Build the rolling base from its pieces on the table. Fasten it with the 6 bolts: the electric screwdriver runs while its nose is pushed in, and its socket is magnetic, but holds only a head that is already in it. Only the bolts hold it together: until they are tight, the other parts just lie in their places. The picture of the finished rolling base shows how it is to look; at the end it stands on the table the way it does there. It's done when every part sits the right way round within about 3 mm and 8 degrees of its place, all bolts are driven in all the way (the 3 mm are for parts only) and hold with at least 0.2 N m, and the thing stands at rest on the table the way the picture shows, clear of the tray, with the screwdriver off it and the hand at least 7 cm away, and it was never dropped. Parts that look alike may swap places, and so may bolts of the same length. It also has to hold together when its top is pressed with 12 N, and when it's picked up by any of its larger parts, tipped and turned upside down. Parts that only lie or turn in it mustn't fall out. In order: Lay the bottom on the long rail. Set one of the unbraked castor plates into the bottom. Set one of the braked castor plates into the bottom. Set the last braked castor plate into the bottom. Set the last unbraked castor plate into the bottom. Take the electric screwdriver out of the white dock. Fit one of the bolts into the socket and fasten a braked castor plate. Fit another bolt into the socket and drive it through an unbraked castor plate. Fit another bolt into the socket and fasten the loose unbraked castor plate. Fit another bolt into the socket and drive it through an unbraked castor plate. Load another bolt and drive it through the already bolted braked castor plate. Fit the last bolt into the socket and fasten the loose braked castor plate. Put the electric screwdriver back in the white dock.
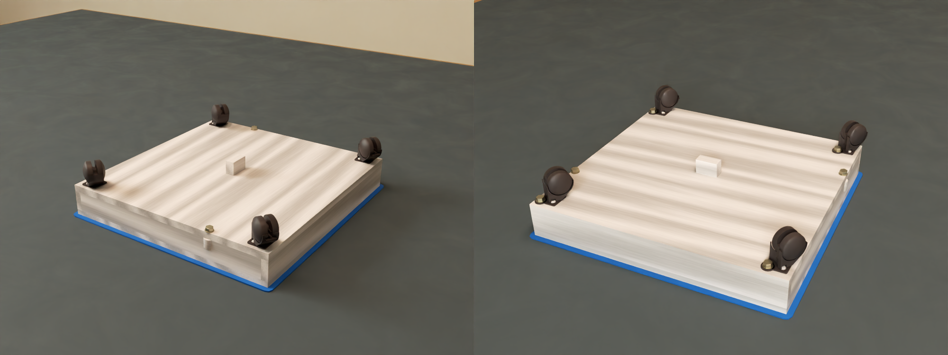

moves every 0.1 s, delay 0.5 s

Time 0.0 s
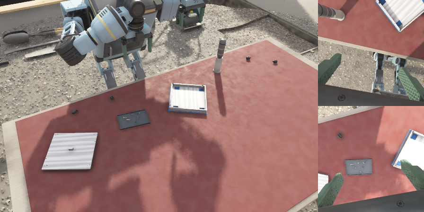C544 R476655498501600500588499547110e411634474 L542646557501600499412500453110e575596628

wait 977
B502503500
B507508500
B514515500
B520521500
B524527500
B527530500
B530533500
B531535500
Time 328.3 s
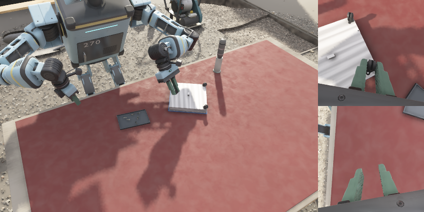C544 R404697465518597518574499433030e321660471 L520700481540584464433500426017e541672564

hold
hold
hold
hold
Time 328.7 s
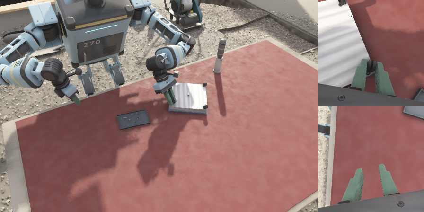C544 R404698465518597519574499433030e321660471 L518713479540584463436498423017e537679563

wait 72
L499501500
L499503500
L499504500500501500500
hold
L500502500
hold
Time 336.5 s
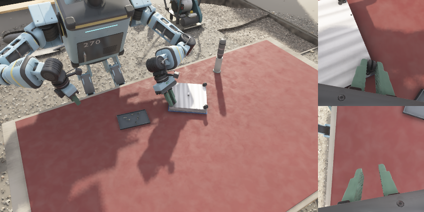C544 R404697465518597519574499433030e321660471 L519714479540584463436497424017e537680564

hold
hold
hold
hold
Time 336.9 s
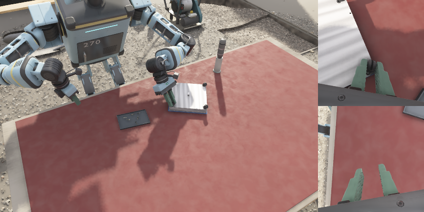C544 R404697465518597519574499433030e321660471 L518715479540584463435497424017e537680564

Le492517501
hold
hold
hold
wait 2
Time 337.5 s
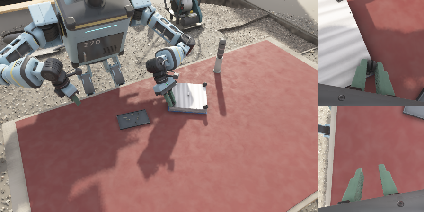C544 R404697465518597519574499433030e321660471 L518715479540584463435497424017e537680564

hold
hold
hold
hold
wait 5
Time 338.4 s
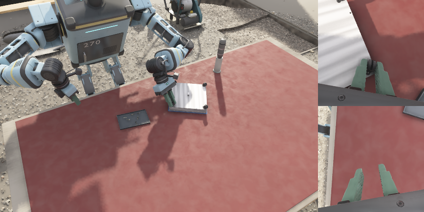C544 R404697465518597519574499433030e321661471 L518715479540584463435497424017e535685564

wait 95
L500500500500500500511
hold
hold
hold
R504500500500500500497 L500497500500500500538
R515500500499499500500 L499490502
R527499500498496500497 L498478505
R539498499496493501500 L499465508500499501500
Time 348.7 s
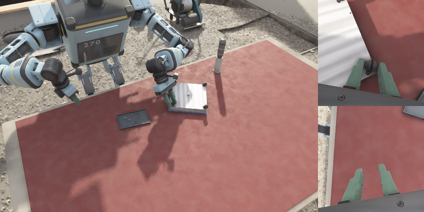C544 R404697465518597519574499433030e321661471 L518715479540584463435497424028e535685564

R547498498495490501497 L500456513500497503500e508481497
R551497498494488502500 L503452518501495506500e514470500
R551497499494487502497 L506453523502494507500e520459505
R552498499494487502500 L511455527503494508500e523454513
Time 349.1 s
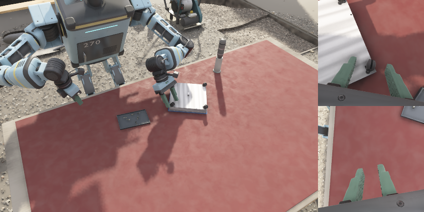C544 R408697465518597518575499434024e324661470 L518712479540584463435498424063e535684564

R552499499494488501497 L516459530503493508500e523453522
R554502498494488501500 L522461532503493508500e522453530
R553507497494487502497 L525465534503493508500e519456536
R550513497495487503500 L528470536503493508500e515460541
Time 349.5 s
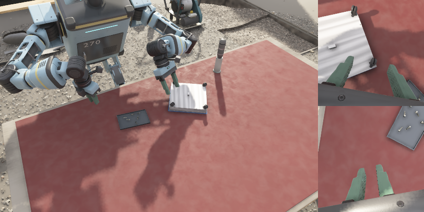C544 R428696464513598513584496447018e344662463 L519693486537586465439494421066e539676563

R546519497495488502500 L530474537503492508500e511465544
R540529498495488502500 L532479537503492508500
R532536498495489502500 L533482537504492507500e505489539
R521539498497492502500e522514512 L536484537504493507500
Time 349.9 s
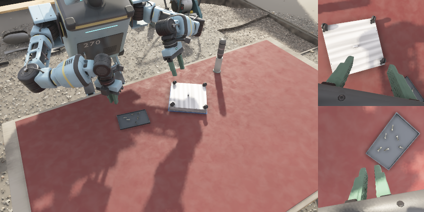C544 R451697463508599507593495464012e369660462 L526676499530591472448491415066e548656572

R511534498498496500503 L537484537504493507500e501495534
R503529499e503515503 L537488538504492507500
R501515499499499499497 L537489537503492506500e499496530
R498513501 L538497539505492506500
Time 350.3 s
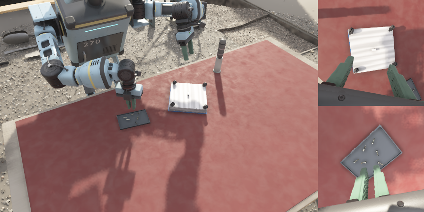C544 R469706462502600502598498482012e391659467 L539665514522595479459489409066e554643590

R501500499 L540495539504492505500
L539500539505492506500
L539500538505493505500e497497518
Re499503499 L539503537505493505500e496493517
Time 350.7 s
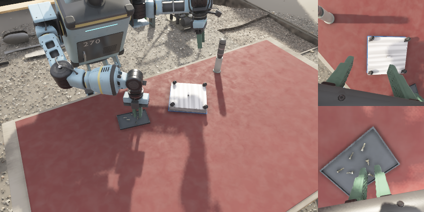C544 R474720461501600499599499487015e398663472 L555660530514598486470491405066e555641604

R500500500500500500503 L537508536504493504500
L534513534503494503500
R501496500500500500497 L526518525502497501500
L513525512
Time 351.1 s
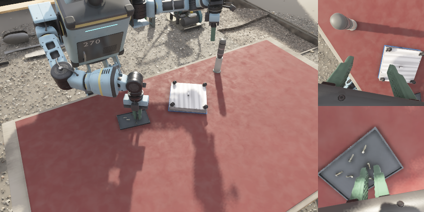C544 R474721461501600499599499488012e397665472 L572658547506600494482495402066e554641615

R500501500 L504526504
L500527501500500500500
L499529501
L500530500
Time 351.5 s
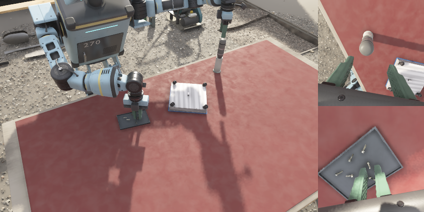C544 R474721461501600499599499488014e397665472 L587663562501600499491499400066e552640622

R500500500500500500503 L500528499
L500525499
R500500500500500500497 L499520500
L500513500
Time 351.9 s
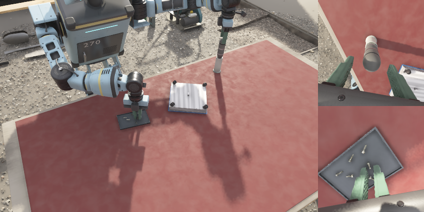C544 R474721461501600499599499488012e398665472 L589674564501600500491500400066e552643626

L500507500
R500500500500500500508 L500504500
hold
hold
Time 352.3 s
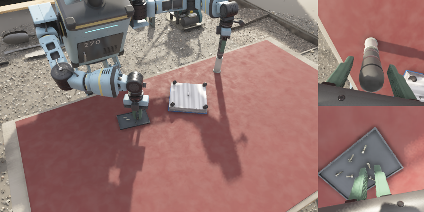C544 R474721461501600499599499488015e398665472 L589686564501600500491500400066e551645629

R500500500500500500497
hold
hold
hold
